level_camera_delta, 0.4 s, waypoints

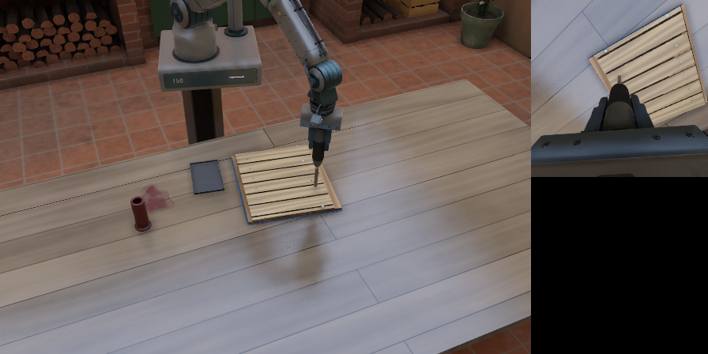R 149 903 1154, 0 100 0, -98 0 19, 34. Base. Camera 1097, 0 66 75, 100 0 0

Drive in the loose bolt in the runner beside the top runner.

R500505498500500500490 B500500500
